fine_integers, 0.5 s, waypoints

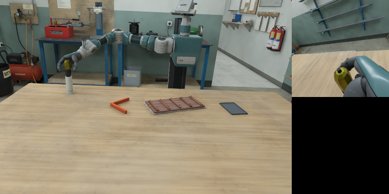R 412 -746 161, 82 3 -57, 4 -100 -1, 72, tips 15 3 124, 24 90 125, 6 90 125, -10 40 66, -21 39 60. Base. Camera 1684 -306 527, -92 2 -38, 1 100 4
41169,-74589,16141,-27641,-432,-14395,7165,1466,332,12418,2379,8984,12540,624,9009,12512,-1005,4042,6578,-2101,3941,5992,0,0,0

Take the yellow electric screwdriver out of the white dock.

41175,-74871,15901,-27670,-312,-14409,7147,1475,342,12420,2377,9000,12540,621,9025,12513,-1004,4002,6679,-2081,3942,5994,-3,-28,-5
